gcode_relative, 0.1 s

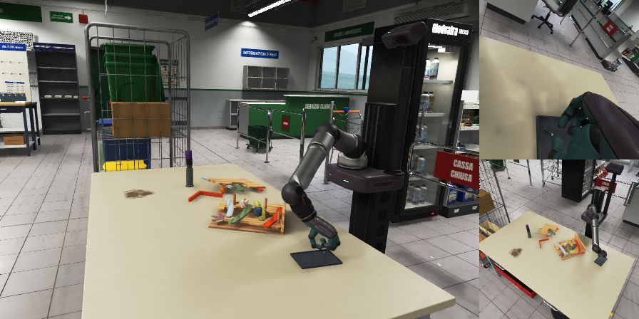R 504 404 16, -3 1 -100, -80 61 3, 5, tips 18 33 106, 18 61 108, 6 44 74, -10 40 66, -21 39 60. Base. Camera 1198 1263 573, -38 -90 -22, -92 38 3

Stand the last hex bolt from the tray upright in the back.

G91 G1 X-1.0 Y-0.8 Z-2.1 A0.0 B0.0 C-0.2 S4.5
